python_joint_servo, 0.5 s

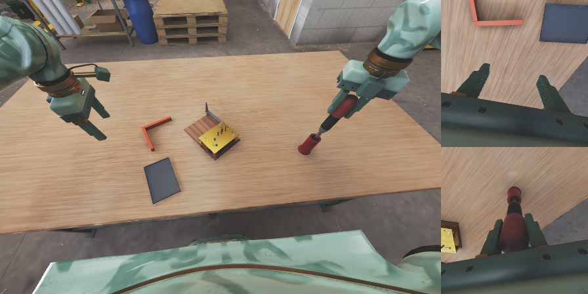R joints 129 71 -114 110 -116 109 32, 454 -375 215, 0 1 -100, -50 -87 0, 35. L joints 86 59 -67 106 131 -127 12, 492 316 182, 0 0 -100, -98 -20 0, 80. Torso joints 253. Base. Camera 172 -6 513, 54 -5 -84, -9 -100 0
right.servo_j([2.259, 1.242, -1.983, 1.928, -2.016, 1.909, 0.561])
right.gripper.move(0.035)
left.servo_j([1.506, 1.031, -1.167, 1.849, 2.281, -2.222, 0.205])
left.gripper.move(0.080)
torso.move(0.253)
base.move(0.000, 0.000, 0.000)

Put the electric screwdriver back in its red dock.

right.servo_j([2.197, 1.248, -2.031, 1.944, -2.010, 1.777, 0.631])
right.gripper.move(0.025)
left.servo_j([1.508, 1.032, -1.167, 1.850, 2.283, -2.223, 0.206])
